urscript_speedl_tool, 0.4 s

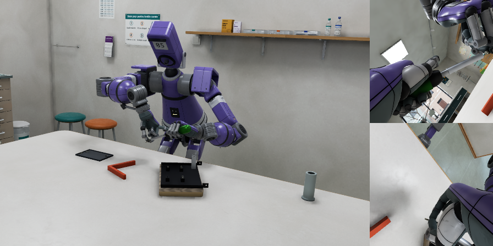R -142 463 1563, 4 77 -63, 60 48 63, 0, tips 18 40 105, 19 53 108, 7 44 68, -10 42 60. L -54 421 1462, -57 46 -68, 58 81 7, 0, tips 66 -95 79, 21 -31 72, 5 -28 60, -10 -25 54. Base. Camera 1324, 1 23 97, 100 -4 0

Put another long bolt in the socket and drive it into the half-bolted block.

speedl(in_tool([-0.021, 0.000, -0.009, -0.02, 0.19, 0.09]), a=5) # right
rq_move(254) # right
set_thumb([0.000, 0.017, -0.010]) # right
set_index([0.003, -0.015, -0.010]) # right
set_middle([0.000, 0.000, -0.008]) # right
set_ring([0.000, 0.003, -0.009]) # right
speedl(in_tool([0.000, 0.000, 0.000, 0.00, 0.00, 0.00]), a=5) # left
rq_move(255) # left
set_thumb([0.000, 0.000, 0.000]) # left
set_index([0.000, 0.000, 0.000]) # left
set_middle([0.000, 0.000, 0.000]) # left
set_ring([0.000, 0.000, 0.000]) # left
set_base([0.000, 0.000, 0.000])
